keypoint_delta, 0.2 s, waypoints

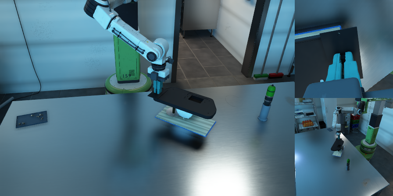R 55 694 1127, 0 100 0, -84 0 55, 7. Base. Camera 844, 0 55 84, 100 0 0

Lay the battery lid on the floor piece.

R500499501496501502504501497
